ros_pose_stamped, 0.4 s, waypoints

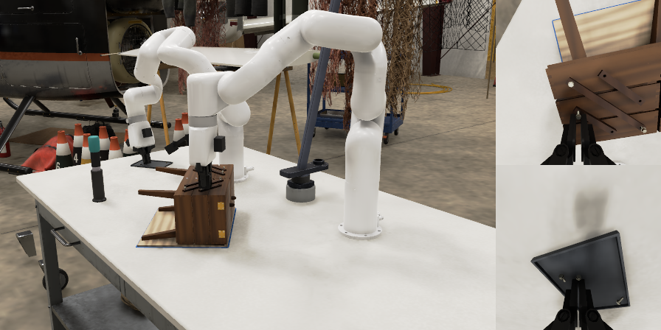R 233 -709 32, -2 31 -95, -98 -19 -4, 2. L 452 128 187, 0 0 -100, -76 -65 0, 6. Camera 1191 1366 635, -56 -78 -27, -81 58 -2
right_pose: {position: {x: 0.2328, y: -0.7089, z: 0.0317}, orientation: {x: -0.765, y: 0.624, z: 0.108, w: 0.116}}
right_gripper: {position: 0.0018}
left_pose: {position: {x: 0.4520, y: 0.1279, z: 0.1875}, orientation: {x: 0.907, y: -0.420, z: 0.000, w: 0.003}}
left_gripper: {position: 0.0059}

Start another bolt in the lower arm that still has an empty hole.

right_pose: {position: {x: 0.2328, y: -0.7091, z: 0.0510}, orientation: {x: -0.765, y: 0.624, z: 0.108, w: 0.116}}
right_gripper: {position: 0.0000}
left_pose: {position: {x: 0.4510, y: 0.1291, z: 0.1873}, orientation: {x: 0.907, y: -0.420, z: 0.001, w: 0.003}}
left_gripper: {position: 0.0003}
